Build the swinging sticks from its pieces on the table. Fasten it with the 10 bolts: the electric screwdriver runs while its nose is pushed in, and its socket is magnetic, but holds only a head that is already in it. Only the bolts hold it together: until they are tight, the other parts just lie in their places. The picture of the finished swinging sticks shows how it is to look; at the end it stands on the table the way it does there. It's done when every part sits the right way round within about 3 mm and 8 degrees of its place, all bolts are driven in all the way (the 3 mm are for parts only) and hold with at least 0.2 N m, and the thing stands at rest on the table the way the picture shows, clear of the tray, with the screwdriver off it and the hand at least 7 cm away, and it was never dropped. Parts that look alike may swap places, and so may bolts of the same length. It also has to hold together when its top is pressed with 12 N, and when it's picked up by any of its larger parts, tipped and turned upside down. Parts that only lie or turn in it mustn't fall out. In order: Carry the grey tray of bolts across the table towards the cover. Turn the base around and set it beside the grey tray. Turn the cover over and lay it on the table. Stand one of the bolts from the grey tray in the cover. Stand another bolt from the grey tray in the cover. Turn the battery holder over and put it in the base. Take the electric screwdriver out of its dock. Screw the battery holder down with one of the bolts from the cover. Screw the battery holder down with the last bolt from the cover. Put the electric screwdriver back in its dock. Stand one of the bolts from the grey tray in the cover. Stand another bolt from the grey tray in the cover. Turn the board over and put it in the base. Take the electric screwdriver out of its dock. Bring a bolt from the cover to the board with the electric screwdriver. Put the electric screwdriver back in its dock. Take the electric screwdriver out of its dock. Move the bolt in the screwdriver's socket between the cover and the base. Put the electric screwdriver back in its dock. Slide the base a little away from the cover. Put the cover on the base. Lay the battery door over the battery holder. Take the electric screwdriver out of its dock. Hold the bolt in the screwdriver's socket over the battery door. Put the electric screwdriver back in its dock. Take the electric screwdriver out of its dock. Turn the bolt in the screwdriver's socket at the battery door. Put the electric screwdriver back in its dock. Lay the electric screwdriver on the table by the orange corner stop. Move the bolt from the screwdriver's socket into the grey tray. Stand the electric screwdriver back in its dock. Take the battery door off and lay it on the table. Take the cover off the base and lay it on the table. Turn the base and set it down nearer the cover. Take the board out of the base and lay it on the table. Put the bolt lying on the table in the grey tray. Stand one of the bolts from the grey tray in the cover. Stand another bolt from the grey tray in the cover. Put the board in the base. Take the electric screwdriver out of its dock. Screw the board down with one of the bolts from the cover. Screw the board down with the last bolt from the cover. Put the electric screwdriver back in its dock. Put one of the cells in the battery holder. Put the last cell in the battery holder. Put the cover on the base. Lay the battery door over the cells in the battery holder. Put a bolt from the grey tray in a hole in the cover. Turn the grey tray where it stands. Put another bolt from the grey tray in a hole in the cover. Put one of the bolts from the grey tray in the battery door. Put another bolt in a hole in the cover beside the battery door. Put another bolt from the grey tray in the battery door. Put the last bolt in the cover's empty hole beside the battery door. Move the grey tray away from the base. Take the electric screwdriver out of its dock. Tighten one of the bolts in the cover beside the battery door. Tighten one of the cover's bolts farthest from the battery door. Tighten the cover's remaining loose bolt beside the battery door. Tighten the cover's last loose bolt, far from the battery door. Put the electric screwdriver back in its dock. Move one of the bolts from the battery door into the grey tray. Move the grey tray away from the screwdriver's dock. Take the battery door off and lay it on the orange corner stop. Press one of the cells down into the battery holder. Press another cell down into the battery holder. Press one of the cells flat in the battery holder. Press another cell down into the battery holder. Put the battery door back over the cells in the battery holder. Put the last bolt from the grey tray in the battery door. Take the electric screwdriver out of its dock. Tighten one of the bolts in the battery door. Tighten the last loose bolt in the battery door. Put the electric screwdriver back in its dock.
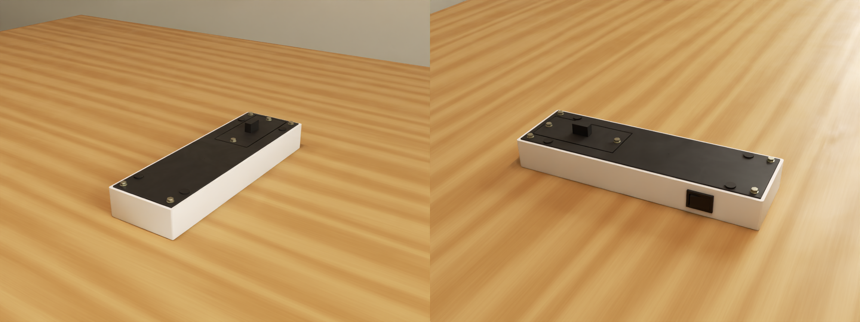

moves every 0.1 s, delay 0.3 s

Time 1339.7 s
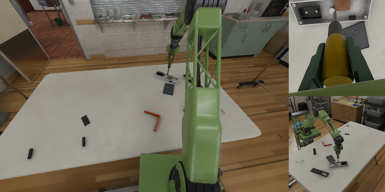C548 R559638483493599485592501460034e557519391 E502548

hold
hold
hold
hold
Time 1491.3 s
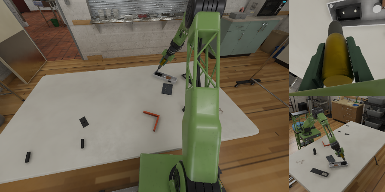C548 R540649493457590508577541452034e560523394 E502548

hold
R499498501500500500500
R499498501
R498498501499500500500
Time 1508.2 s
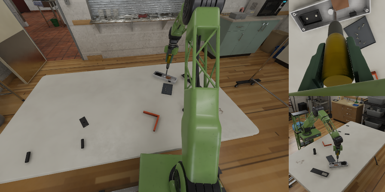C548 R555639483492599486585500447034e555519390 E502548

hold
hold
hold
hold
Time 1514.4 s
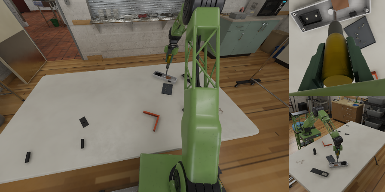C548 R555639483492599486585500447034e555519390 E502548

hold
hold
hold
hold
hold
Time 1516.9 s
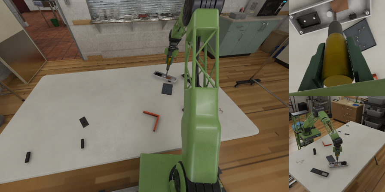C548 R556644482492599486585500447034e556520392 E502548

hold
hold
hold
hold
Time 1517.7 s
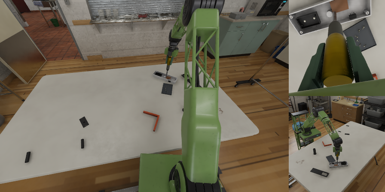C548 R556644482492599486585500447034e556520392 E502548

hold
hold
hold
hold
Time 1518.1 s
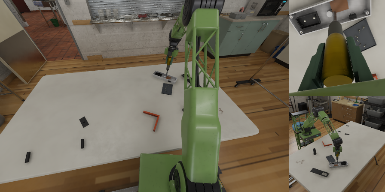C548 R556644482492599486585500447034e556520392 E502548

hold
hold
hold
hold
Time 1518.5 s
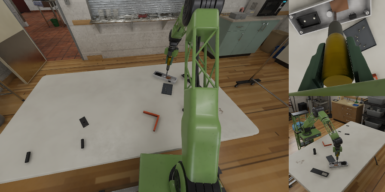C548 R556644482492599486585500447034e556520392 E502548

hold
hold
R499500500
hold
hold
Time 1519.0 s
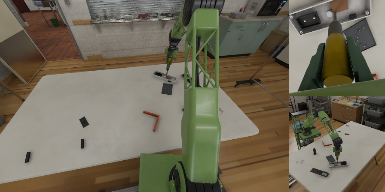C548 R556644482492599486585500447034e556520392 E502548

hold
hold
hold
hold
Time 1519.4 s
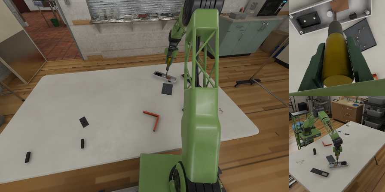C548 R555644482492599486585500447034e555521392 E502548

hold
hold
hold
hold
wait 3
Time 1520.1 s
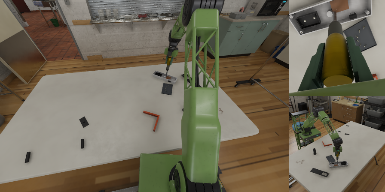C548 R555644482492599486585500447034e555521392 E502548

hold
hold
hold
hold
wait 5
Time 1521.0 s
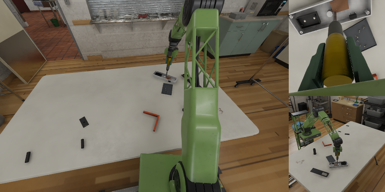C548 R555644482492599486585500447034e555521392 E502548

hold
hold
hold
hold
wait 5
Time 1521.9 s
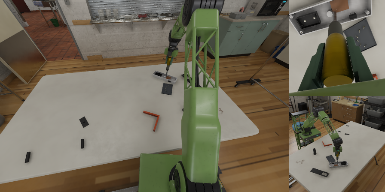C548 R555644482492599486585500447034e555521392 E502548

hold
hold
hold
hold
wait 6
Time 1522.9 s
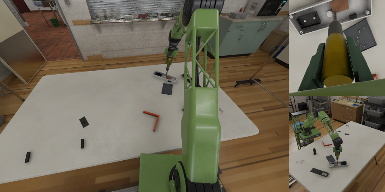C548 R555644482492599486585500447034e555521392 E502548

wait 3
R500501500
R500502500
hold
R500500500
hold
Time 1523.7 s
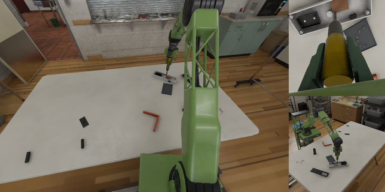C548 R555644482492599486585500447034e555521392 E502548

hold
hold
hold
hold
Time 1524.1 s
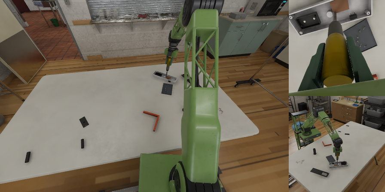C548 R555645482492599486585500447034e555521392 E502548

hold
hold
hold
hold
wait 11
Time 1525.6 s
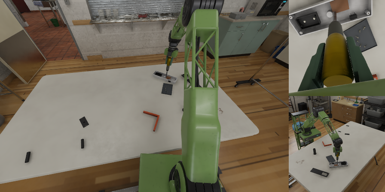C548 R555645482492599486585500447034e555521392 E502548

hold
hold
hold
hold
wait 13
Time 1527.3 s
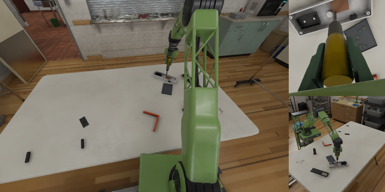C548 R555645482492599486585500447034e555521392 E502548

hold
hold
hold
hold
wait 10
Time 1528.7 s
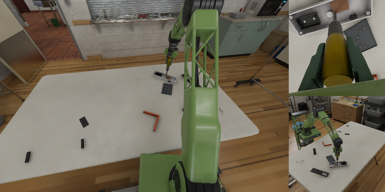C548 R555645482492599486585500447034e555521392 E502548

hold
hold
hold
hold
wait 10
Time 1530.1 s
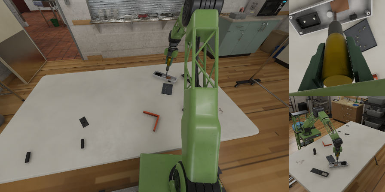C548 R555645482492599486585500447034e555521392 E502548

hold
hold
hold
hold
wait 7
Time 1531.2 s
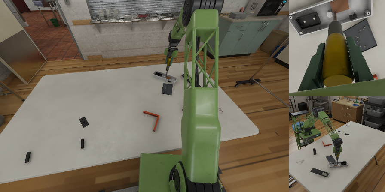C548 R555645482492599486585500447034e555521392 E502548

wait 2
R501500500
hold
R500501500
R499501501
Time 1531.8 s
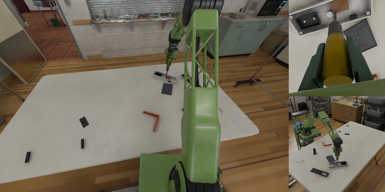C548 R555645482492599486585500447034e555521392 E502548

hold
R500499500
hold
hold
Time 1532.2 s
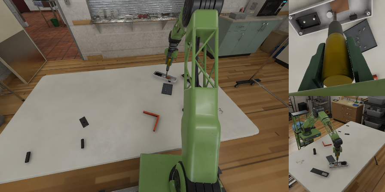C548 R555646483492599486585500447034e556521393 E502548

hold
hold
hold
hold
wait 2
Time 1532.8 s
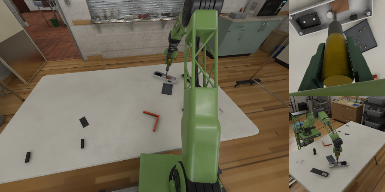C548 R555646483492599486585500447034e556521393 E502548

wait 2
R500499499
R500500499
hold
R501500500
hold
R500499500
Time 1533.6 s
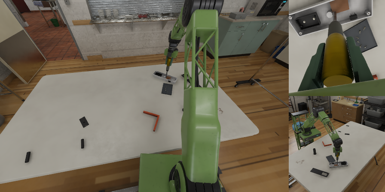C548 R555646482492599486585500447034e555521393 E502548

hold
hold
hold
hold
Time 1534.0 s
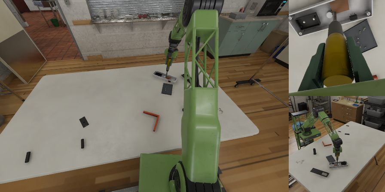C548 R556646482491599486585500447034e556521392 E502548

hold
hold
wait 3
R500500500
hold
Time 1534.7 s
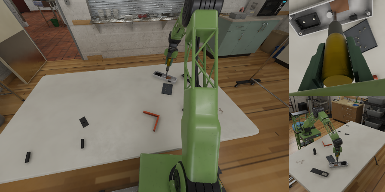C548 R556646482492599486585500447034e556521393 E502548

R500500499
hold
hold
hold
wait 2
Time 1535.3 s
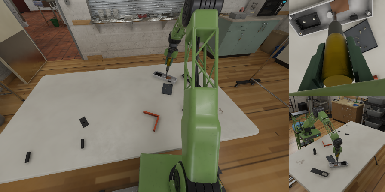C548 R555646482491599486585500447034e556521392 E502548

hold
hold
hold
hold
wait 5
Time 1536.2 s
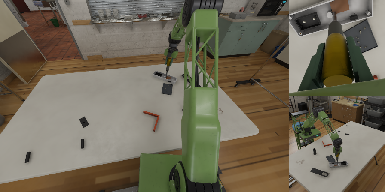C548 R555646482491599486585500447034e556521392 E502548

hold
hold
hold
hold
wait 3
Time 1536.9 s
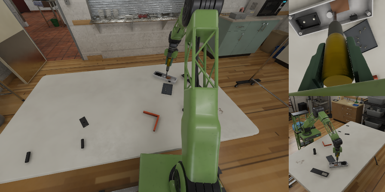C548 R555646482491599486585500447034e556521392 E502548

hold
hold
hold
hold
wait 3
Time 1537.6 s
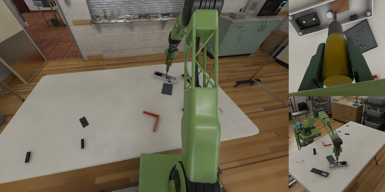C548 R555646482491599486585500447034e556521392 E502548

hold
hold
hold
hold
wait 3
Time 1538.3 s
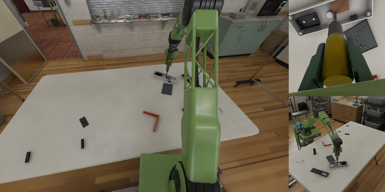C548 R555646482491599486585500447034e556521392 E502548

hold
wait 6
R499500501499500499500
R497500503498500497500
R495501504498500495500
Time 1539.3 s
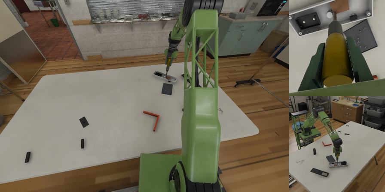C548 R555646482491599486585500447034e556521392 E502548

R493501503497500494500
R492502504497500494500
R492502504497500494500
R492502504497500494500
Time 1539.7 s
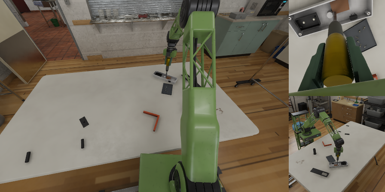C548 R554646483496598483584494447034e554523394 E502548

R492503504497500495500
R494502503498500497500
hold
hold
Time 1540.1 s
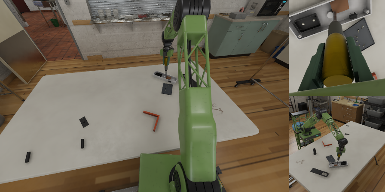C548 R550647485506597478583482447034e548527397 E502548

hold
hold
hold
hold
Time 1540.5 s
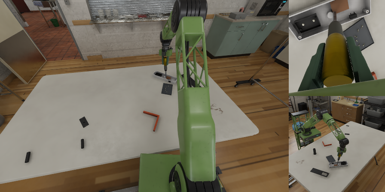C548 R550647486508597476583480448034e546529399 E502548

hold
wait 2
R499502500500500501500
hold
hold
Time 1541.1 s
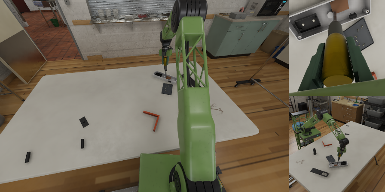C548 R550647486509597476583480448034e546529399 E502548

R499501500
hold
hold
hold
hold
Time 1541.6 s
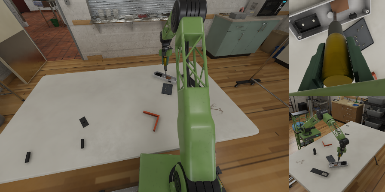C548 R550647486509597476583480448034e546529399 E502548

hold
hold
hold
hold
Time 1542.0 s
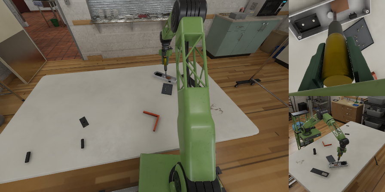C548 R549647486509597476583480448034e546529399 E502548

hold
hold
hold
hold
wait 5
